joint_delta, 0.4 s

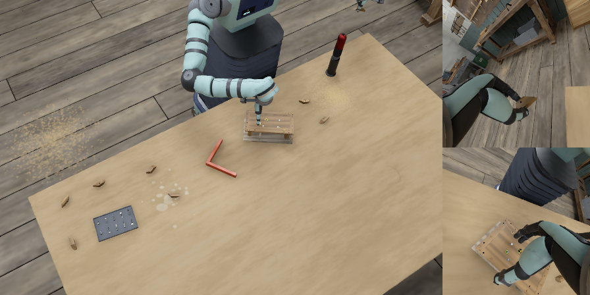R joints 62 53 -36 94 137 -136 -45, 506 -236 126, 31 -23 -92, -74 55 -39, 71, tips 13 -2 104, 20 81 105, 5 81 105. L joints 112 115 -111 134 -145 142 -63, 275 465 181, 0 -1 -100, 71 -71 1, 5, tips 14 -27 104, 14 -52 105, 5 -38 53. Torso joints 194. Base. Camera 1255 -868 1492, -44 27 -86, 52 85 0

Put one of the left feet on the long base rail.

R505497495501500500505501t500499500i500501501m500501499 L498504498496500493497495t501490497i501510497m500500500 B500397501
